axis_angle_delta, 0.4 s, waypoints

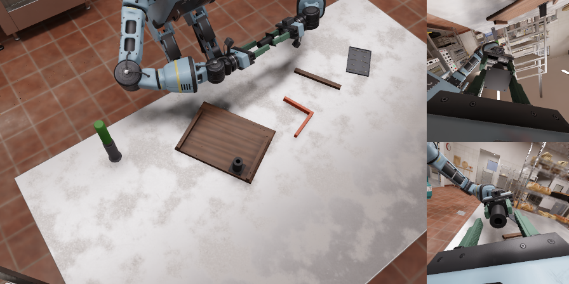R 469 21 936, 0 100 1, 87 0 49, 69. L 470 74 935, 0 -100 0, 87 0 50, 49. Base. Camera 1158 -704 1961, -39 29 -88, 59 81 1

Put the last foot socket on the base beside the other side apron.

right position: -0.1 1.7 0.0; rotation: -0.72 -0.63 -0.28 0.6
left position: 0.0 0.0 0.0; gripper: 3.9
base: 0.0 0.0 0.0
